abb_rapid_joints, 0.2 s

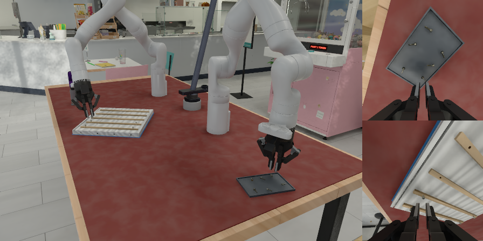R joints 27 50 7 82 -42 48 -85, 556 25 71, -4 44 -90, -100 0 5, 12. L joints -71 38 12 108 -5 41 60, 119 728 54, -8 -10 -99, 42 -90 6, 10. Camera 730 1251 489, -44 -82 -36, -88 47 0
T_ROB_R: MoveAbsJ [27.1,49.7,6.9,82.3,-42.1,48.3,-85.0], vmax, fine, tool0;
T_ROB_R: g_MoveTo 12.1;
T_ROB_L: MoveAbsJ [-71.0,38.0,12.0,107.9,-5.2,41.4,60.3], vmax, fine, tool0;
T_ROB_L: g_MoveTo 10.0;

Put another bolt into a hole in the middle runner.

T_ROB_R: MoveAbsJ [27.1,49.7,6.9,82.2,-42.1,48.4,-85.0], vmax, fine, tool0;
T_ROB_L: MoveAbsJ [-75.1,36.6,7.2,109.1,-2.2,39.3,71.9], vmax, fine, tool0;
